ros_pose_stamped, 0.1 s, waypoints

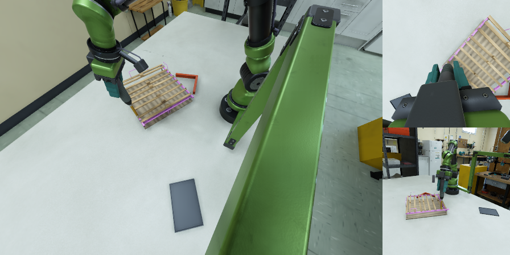R 386 289 213, 27 15 -95, 47 -88 0, 34. Camera 12 444 528, 23 -41 -88, -87 -49 0
pose: {position: {x: 0.3857, y: 0.2892, z: 0.2126}, orientation: {x: -0.959, y: -0.238, z: -0.151, w: 0.038}}
gripper: {position: 0.0343}

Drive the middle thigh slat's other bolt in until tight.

pose: {position: {x: 0.3857, y: 0.2891, z: 0.2093}, orientation: {x: -0.957, y: -0.244, z: -0.151, w: 0.038}}
gripper: {position: 0.0000}
